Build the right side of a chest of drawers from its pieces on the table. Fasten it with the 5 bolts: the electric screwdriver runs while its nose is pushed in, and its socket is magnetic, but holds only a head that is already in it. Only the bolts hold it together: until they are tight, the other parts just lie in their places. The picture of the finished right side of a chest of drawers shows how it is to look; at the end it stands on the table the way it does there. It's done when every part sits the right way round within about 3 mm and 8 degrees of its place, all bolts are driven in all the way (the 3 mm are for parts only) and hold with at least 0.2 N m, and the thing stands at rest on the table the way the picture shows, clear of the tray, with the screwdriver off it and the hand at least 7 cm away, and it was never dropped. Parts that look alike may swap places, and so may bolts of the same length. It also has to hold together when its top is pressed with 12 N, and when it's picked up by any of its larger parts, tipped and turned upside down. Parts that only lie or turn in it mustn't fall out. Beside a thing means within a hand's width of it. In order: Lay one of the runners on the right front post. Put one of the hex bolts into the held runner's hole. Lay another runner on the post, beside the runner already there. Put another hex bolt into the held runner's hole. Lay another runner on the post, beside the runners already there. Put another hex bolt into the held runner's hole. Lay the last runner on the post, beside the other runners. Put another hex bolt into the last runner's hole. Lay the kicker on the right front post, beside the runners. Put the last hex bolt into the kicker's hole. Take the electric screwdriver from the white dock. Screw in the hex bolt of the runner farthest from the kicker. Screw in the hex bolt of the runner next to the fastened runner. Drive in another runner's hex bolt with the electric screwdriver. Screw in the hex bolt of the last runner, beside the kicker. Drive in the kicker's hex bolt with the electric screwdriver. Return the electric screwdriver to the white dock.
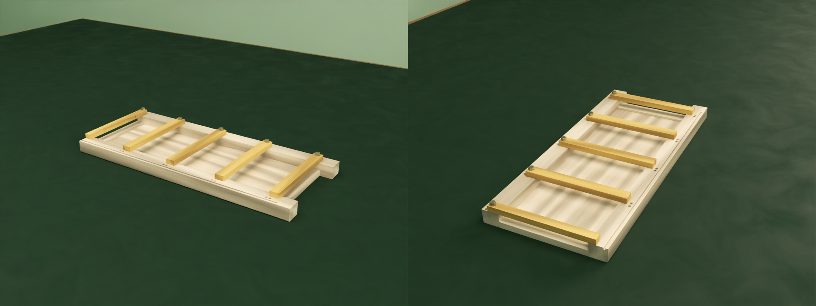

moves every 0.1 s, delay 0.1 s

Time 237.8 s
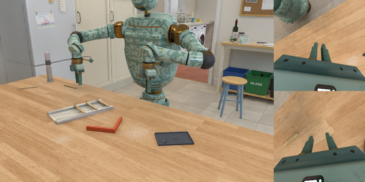C520 R409616609500600499543499410041e394553680 L516609552500600500524500403013e587563545

R470505538501541500500
R471507538500540500504
R474509534500535500500
R478511528500529500500
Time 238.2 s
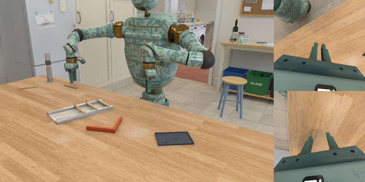C520 R395619626500600500480500402045e393550697 L516609552500600500524500403013e587563545

R484511521501522500500
R490510514501514500500
R494508508500507500500
R497505503
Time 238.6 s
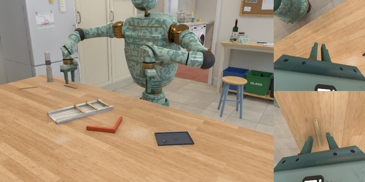C520 R388624636500600501447501415045e395550705 L516609552500600500524500403013e587563545

R500502500
R501501500500500500500
hold
hold
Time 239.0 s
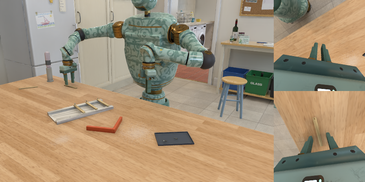C520 R387625636500600500446500416045e395551706 L516609552501600500524500403013e587563545

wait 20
R500499500500500500503
R501500500
R502502500500500500489
R504506499
